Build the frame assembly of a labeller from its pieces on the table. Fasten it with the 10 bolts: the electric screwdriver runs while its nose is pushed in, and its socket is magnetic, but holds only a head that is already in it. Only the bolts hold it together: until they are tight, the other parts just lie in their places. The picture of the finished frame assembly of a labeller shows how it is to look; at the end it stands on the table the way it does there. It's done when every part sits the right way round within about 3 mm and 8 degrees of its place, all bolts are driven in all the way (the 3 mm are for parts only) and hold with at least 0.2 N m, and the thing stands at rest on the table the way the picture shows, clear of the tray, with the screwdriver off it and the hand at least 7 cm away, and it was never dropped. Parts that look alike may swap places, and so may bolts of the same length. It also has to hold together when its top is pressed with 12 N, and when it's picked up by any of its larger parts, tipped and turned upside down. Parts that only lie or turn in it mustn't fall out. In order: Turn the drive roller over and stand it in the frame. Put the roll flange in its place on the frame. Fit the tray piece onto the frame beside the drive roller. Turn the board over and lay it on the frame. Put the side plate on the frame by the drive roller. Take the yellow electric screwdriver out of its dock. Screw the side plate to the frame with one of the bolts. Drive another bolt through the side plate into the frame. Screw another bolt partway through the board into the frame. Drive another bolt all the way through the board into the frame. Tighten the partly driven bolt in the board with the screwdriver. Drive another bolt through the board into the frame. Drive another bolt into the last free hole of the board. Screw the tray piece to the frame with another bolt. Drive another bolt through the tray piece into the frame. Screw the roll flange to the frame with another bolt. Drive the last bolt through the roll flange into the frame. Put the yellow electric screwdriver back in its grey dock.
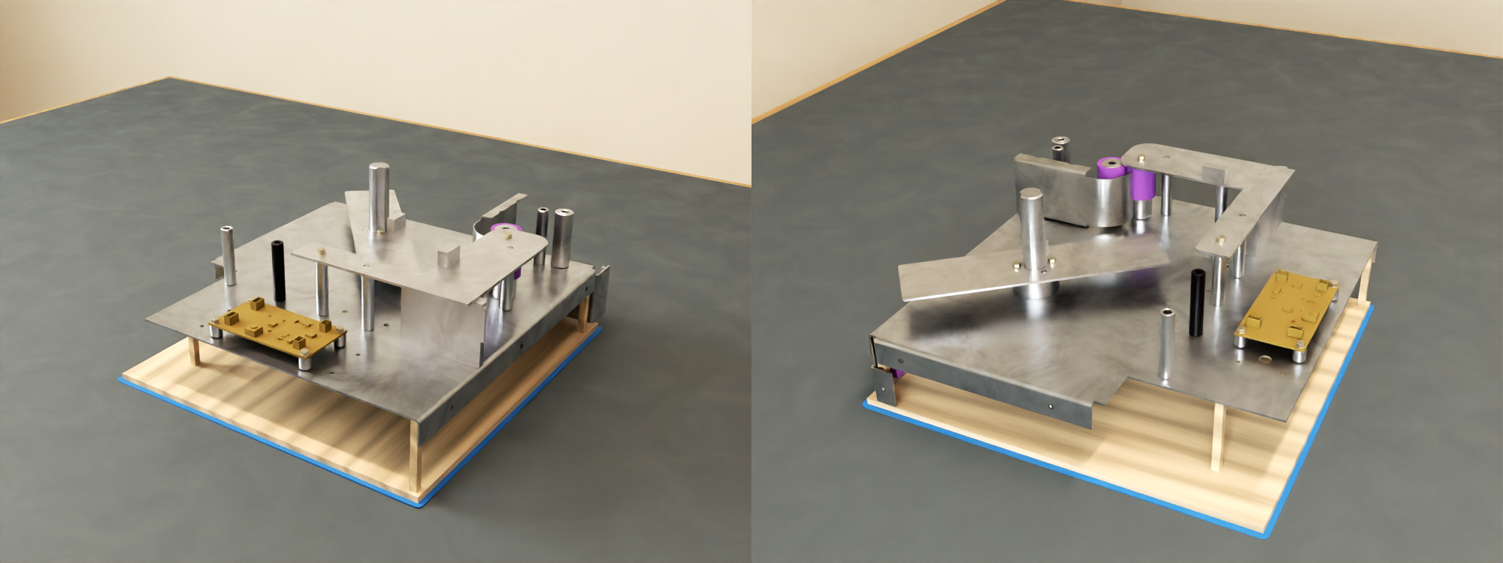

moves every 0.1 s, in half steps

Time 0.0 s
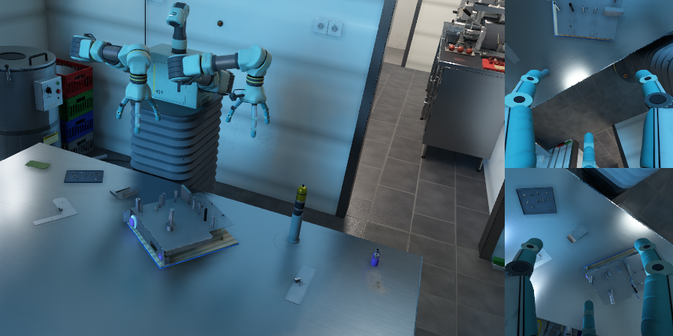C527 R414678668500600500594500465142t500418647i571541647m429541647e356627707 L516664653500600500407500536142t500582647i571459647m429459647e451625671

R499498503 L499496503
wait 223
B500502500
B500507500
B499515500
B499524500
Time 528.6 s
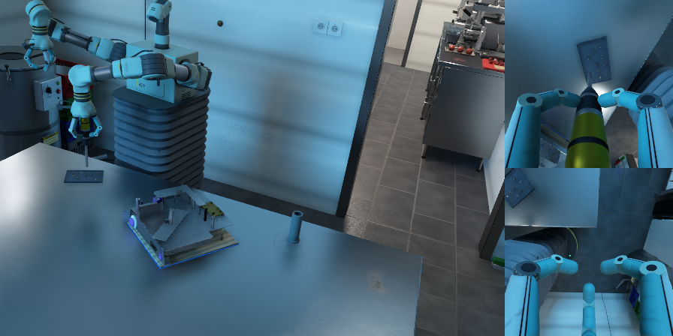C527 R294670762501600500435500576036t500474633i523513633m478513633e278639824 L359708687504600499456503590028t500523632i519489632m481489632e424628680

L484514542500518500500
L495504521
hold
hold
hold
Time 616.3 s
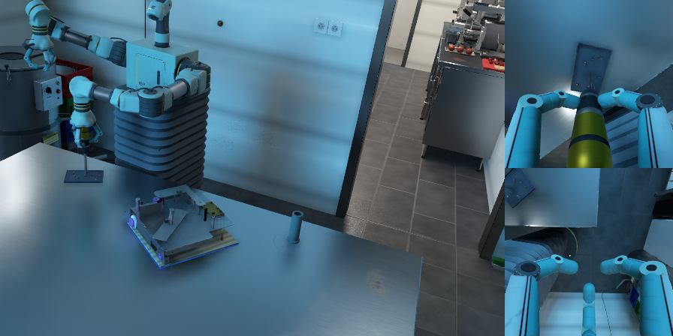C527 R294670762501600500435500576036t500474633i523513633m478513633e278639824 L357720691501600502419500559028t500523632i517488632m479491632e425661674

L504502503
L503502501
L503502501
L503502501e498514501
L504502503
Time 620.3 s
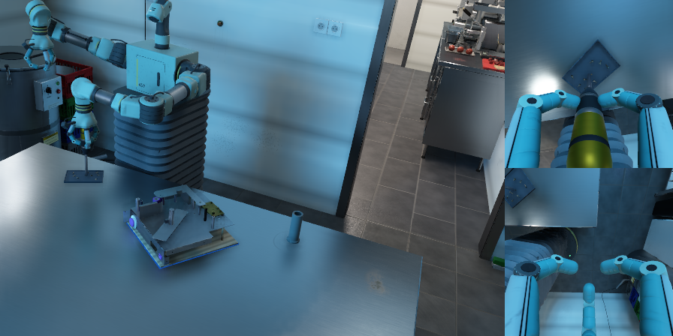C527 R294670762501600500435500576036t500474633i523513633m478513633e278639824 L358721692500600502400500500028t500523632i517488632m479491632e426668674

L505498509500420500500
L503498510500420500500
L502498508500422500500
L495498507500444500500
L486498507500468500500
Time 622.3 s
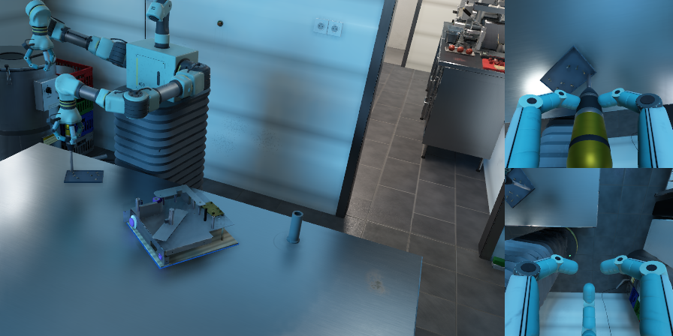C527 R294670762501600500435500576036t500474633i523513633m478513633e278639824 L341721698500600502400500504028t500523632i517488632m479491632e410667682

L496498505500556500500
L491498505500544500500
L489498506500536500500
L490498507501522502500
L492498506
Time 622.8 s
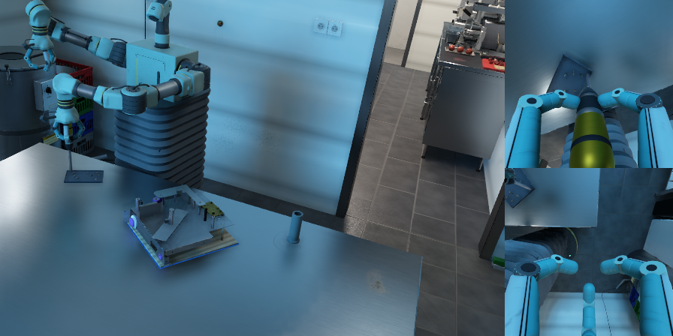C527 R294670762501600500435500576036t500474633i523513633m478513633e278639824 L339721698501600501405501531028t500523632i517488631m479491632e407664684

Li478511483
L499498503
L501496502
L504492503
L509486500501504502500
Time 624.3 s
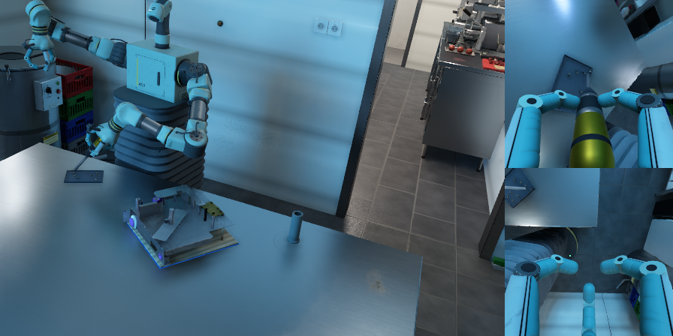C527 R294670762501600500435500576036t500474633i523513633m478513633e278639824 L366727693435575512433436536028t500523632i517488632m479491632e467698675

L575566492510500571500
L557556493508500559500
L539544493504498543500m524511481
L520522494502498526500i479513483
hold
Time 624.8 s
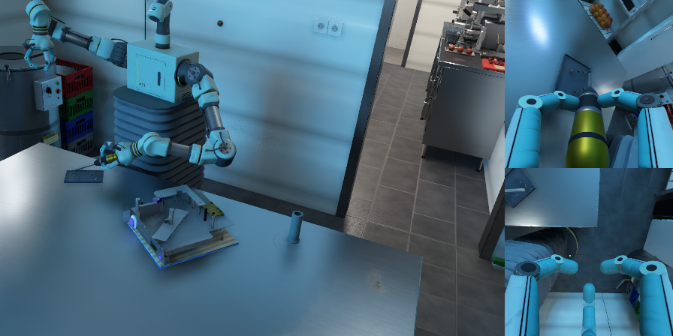C527 R295670761501600500435500576036t500474633i523513633m478513633e278639824 L375737692414549515458415533028t500522632i516486632m478492632e495714693

L503500501i479514483
hold
hold
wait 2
Li479514483
Lm525510481
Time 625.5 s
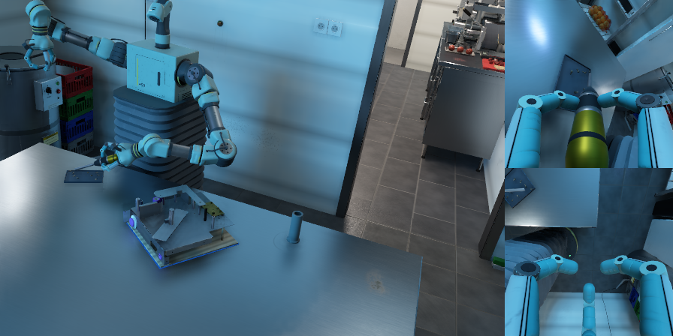C527 R294670761501600500435500576036t500474633i523513633m478513633e278639824 L375737692413547515459415532028t500522632i517487632m479492632e496714693

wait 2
Lt500485490
hold
Li479515483
Lm525509481
hold
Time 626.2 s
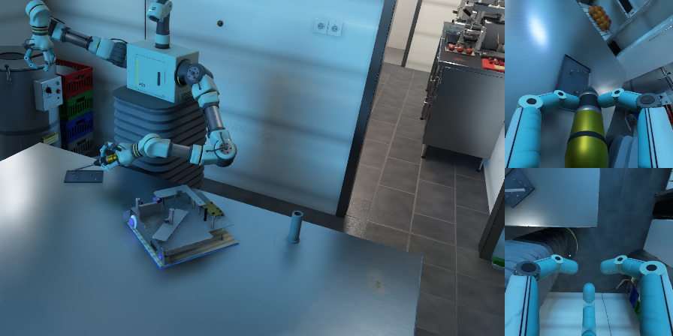C527 R294670761501600500435500576036t500474633i523513633m478513633e278639824 L375737692413547515459415532028t500522632i517487632m479492632e495714693

Li479515482
hold
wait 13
Li479515482m525509481
hold
hold
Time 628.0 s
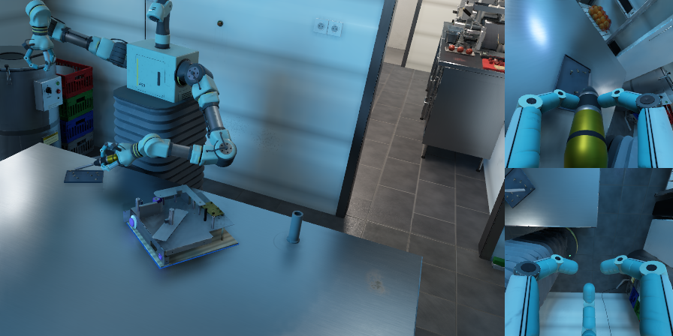C527 R294670761501600500435500576036t500474633i523513633m478513633e278639824 L375737692413547515459415532028t500522632i518487632m480491632e495714693

hold
Li478515481
Lm524509481
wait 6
L500498500499500498500
L500500500
L496502502498498496500
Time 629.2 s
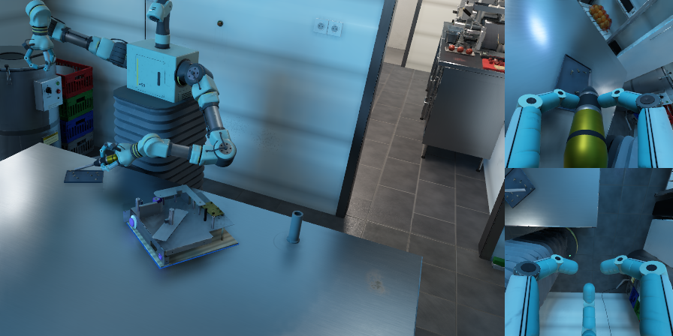C527 R294670761501600500435500576036t500474633i523513633m478513633e278639824 L374737692413548515459415533028t500522632i518488632m480491632e495714693

L495502503498498496500
L493502504498498496500
L493502504
L493502504
L493502504
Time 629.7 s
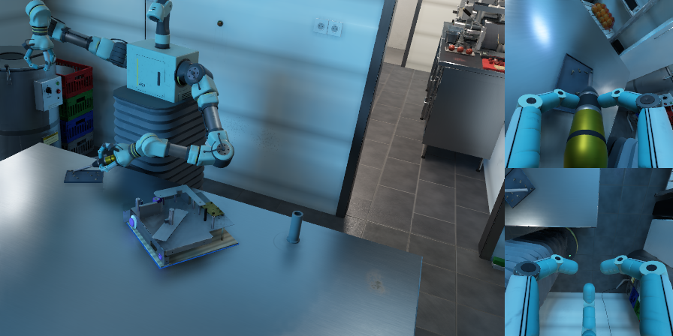C527 R294670761501600500435500576036t500474633i523513633m478513633e278639824 L373739692414549514457416533028t500522632i518488632m480491632e493715693

L494500505t500485491
L494498505
L495498507
L496498505
hold
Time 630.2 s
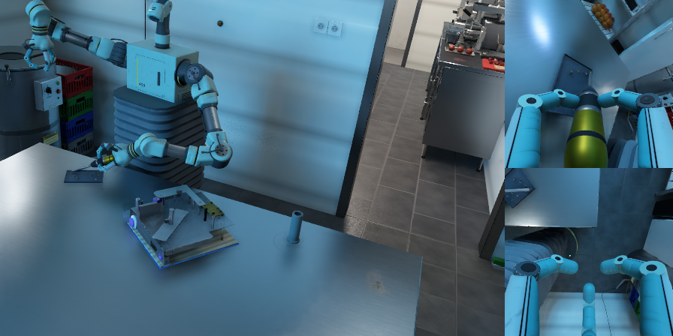C527 R294670761501600500435500576036t500474633i523513633m478513633e278639824 L371739693414549513457416533028t500522632i518488632m480491632e491716693

hold
L502496504
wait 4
Lt500486491
hold
L500496500
L498496501
L496496500
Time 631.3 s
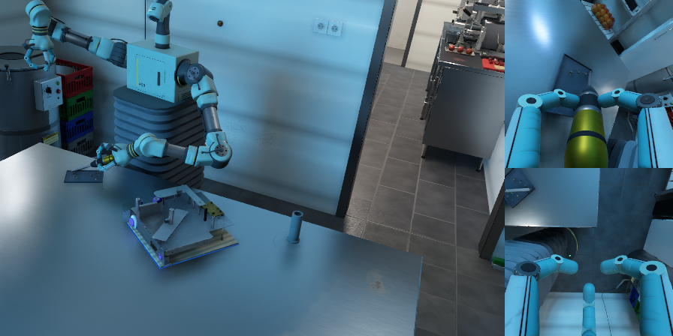C527 R294670761501600500435500576036t500474633i523513633m478513633e278639824 L371739693414549513457416533028t500522632i518488632m480491632e491716693

hold
L496496502
L498496501
L496496500
hold
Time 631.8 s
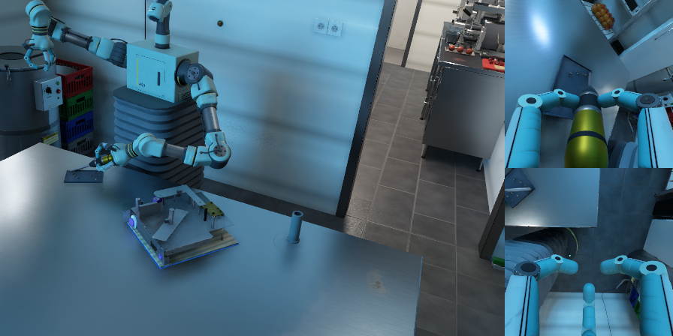C527 R294670761501600500435500576036t500474633i523513633m478513633e278639824 L369739693414549513457416533028t500522632i518488632m480491632e490717693

L497498499
L498498501
L496498502
L496496502
L503496501
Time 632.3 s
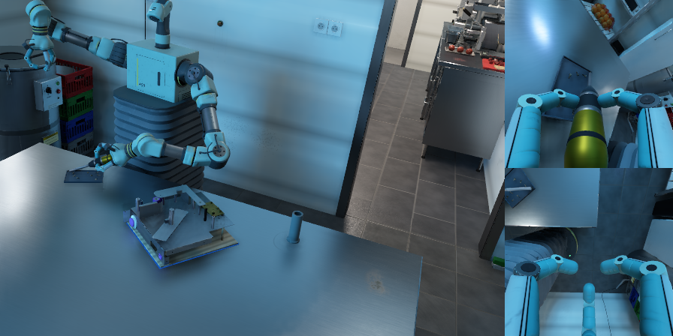C527 R295670761501600500435500576036t500474633i523513633m478513633e278639824 L369739693414549513457416533028t500522632i518488632m480491632e489717693

hold
L504498503m523509481
hold
hold
hold
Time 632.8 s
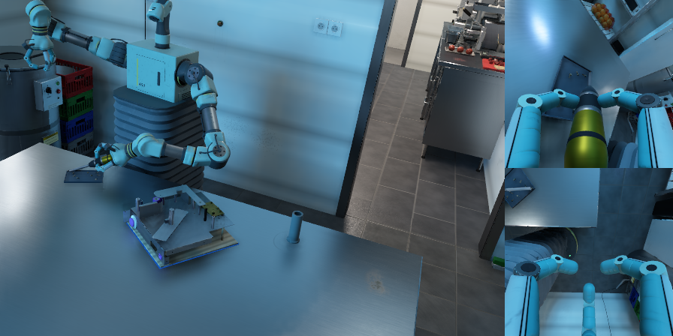C527 R294670761501600500435500576036t500474633i523513633m478513633e278639824 L369739693414549513457416533028t500522632i518488632m480491632e489717693

hold
Lt500486492
hold
L501496502
L499496503i477515480
L499496503493504499500
L499496503479512502500i478514481
L499498503466518504500
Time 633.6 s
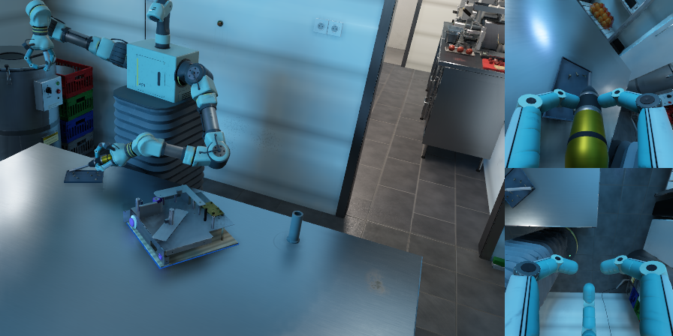C527 R295670761501600500435500576036t500474633i523513633m478513633e278639824 L369739693414550513459418540028t500522632i518488632m480491632e489717693

L501498502460522505500
L501498502458524506500i477515481
L501498502458524506500
L499498503458524506500
L499498503458522506500i478514481
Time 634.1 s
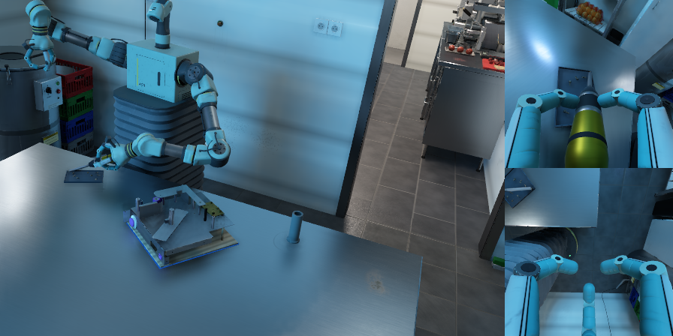C527 R295670761501600500435500576036t500474633i523513633m478513633e278639824 L369739693414549512471433569028t500522632i518488632m480491632e490713690

L500498504458524506500
L500498504456524507500
L501498502455524505500
L501498502455522505500
L501498502458522506500
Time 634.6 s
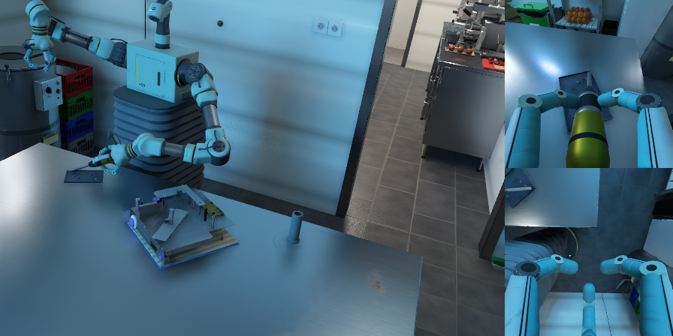C527 R294670761501600500435500576036t500474633i523513633m478513633e278639824 L369739693413549511487457590028t500522632i518488632m480491632e490710688

L501496502458522506500
L501496502458524506500
L502496504457524504500
L504498503457524504500i477515481
L504498503458522506500
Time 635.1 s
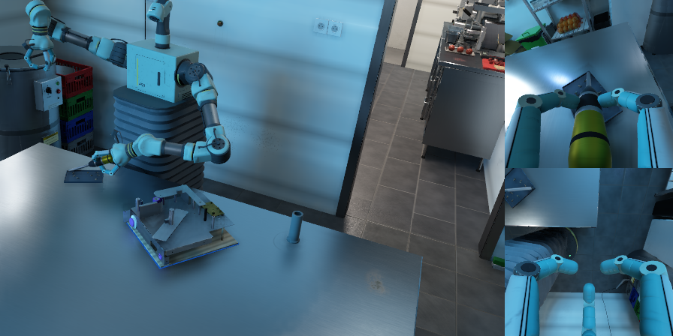C527 R294670761501600500435500576036t500474633i523513633m478513633e278639824 L369739694413548511505487599028t500523632i518488631m480491632e490707685

L503498501458522506500i478514481
L502496504458522506500
L501496502458524506500
L502496504457524504500i477514481
L503498501466520504500
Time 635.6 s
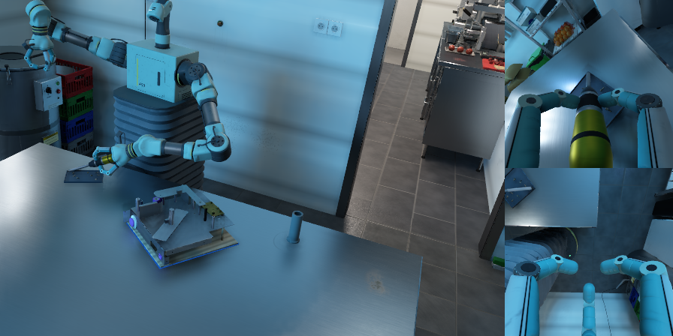C527 R294670761501600500435500576036t500474633i523513633m478513633e278639824 L369739694412547510521518596028t500523632i518488631m480492632e490703683

L505496502479512502500
L509498500
L512496501
L515496499
L516494501
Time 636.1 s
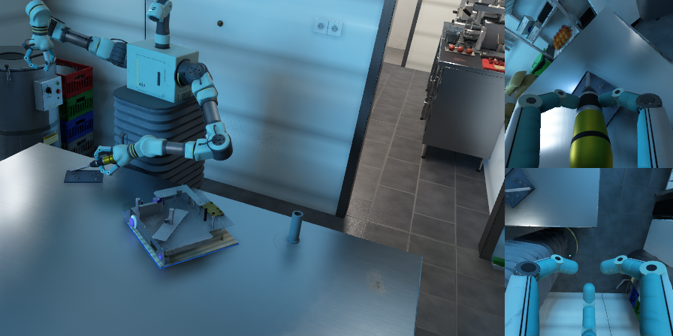C527 R294670761501600500435500576036t500474633i523513633m478513633e278639824 L370739693412547511524524594028t500523632i518488631m480492632e491701683

L516490501
L514486502504498498500
L512484501514492497500m523508482
L511484499531482495500i477514480
L510486497548472493500
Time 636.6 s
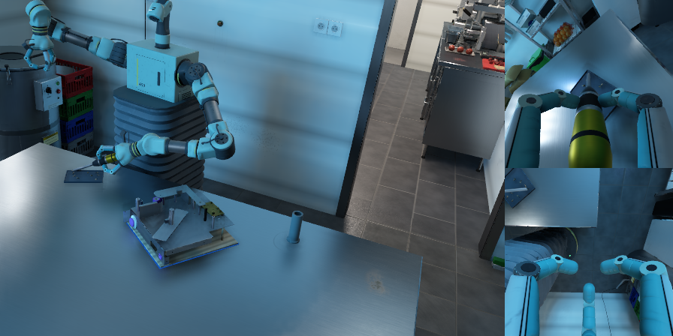C527 R294670761501600500435500576036t500474633i523513633m478513633e278639824 L373738693413548510521517596028t500523632i518488632m480492632e494700683

L512488496559466492500e507510510
L512490496565464491500
L512490496565464491500
L510492497562468493500
L508492498551474494500t501485491
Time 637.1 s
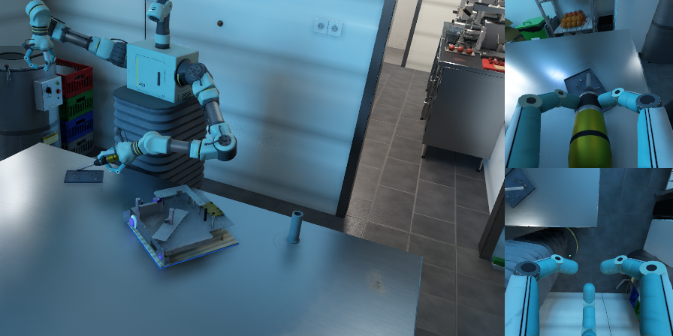C527 R294670761501600500435500576036t500474633i523513633m478513633e278639824 L375736692413549511494468595028t500523632i518488632m480491632e496703686

L506494499536482495500
hold
L503496501i477514481
hold
hold
hold
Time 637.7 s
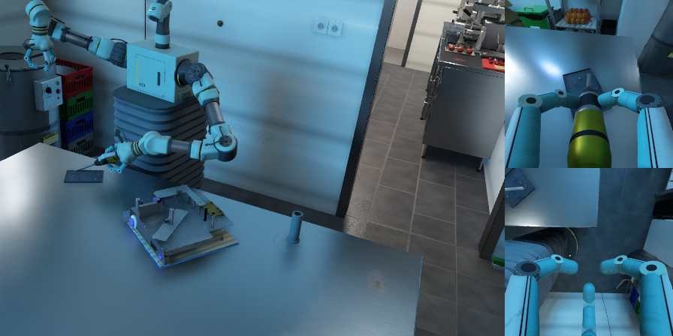C527 R294670761501600500435500576036t500474633i523513633m478513633e278639824 L375736692414549511488457590028t500523632i518488632m480491632e496704686

hold
hold
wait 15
Lm522509483
hold
Lt501485490
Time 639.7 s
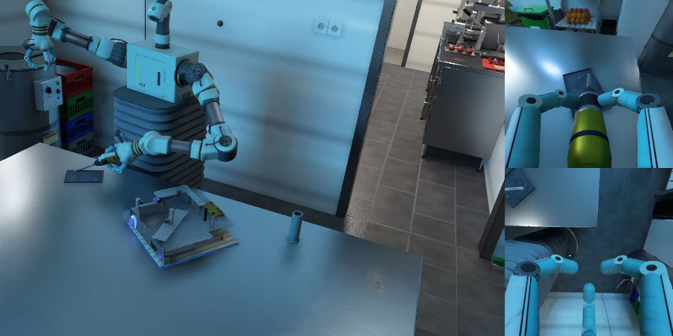C527 R294670761501600500435500576036t500474633i523513633m478513633e278639824 L375736692414549511488458590028t500523632i518488632m480491632e496704686

Lt501485490i476514480
Lt501485490
Li476514481
hold
hold
Li476514480
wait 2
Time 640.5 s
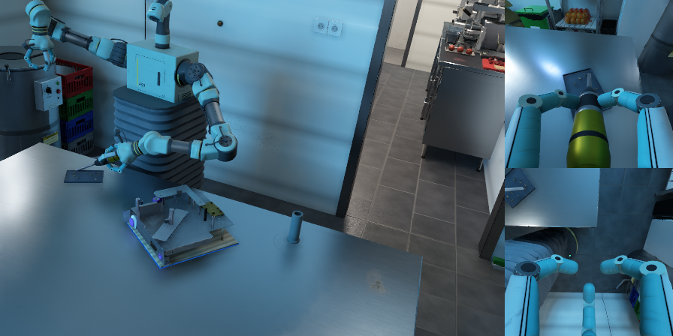C527 R294670761501600500435500576036t500474633i523513633m478513633e278639824 L375736692414549511488458590028t500522632i518488632m480491632e496704686

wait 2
Lm522508483
hold
Lt501486491
Lt501486491
Lt501486491
Lt501486491
Lt501486491
Lt501486491
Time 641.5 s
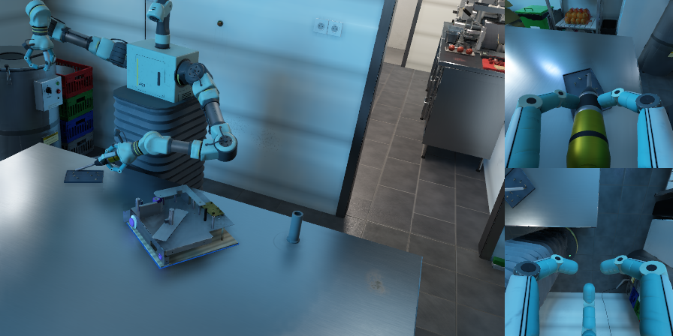C527 R294670761501600500435500576036t500474633i523513633m478513633e278639824 L375736692414549511488458590028t500522632i518488632m480491632e496704686

Lt501486491
Lt501486491
Lt501486491
Lt501486491
Lt501486491
Lt501486491
Lt501486491
L501492502499500498500t501486491
L496480502501500493500t501486491
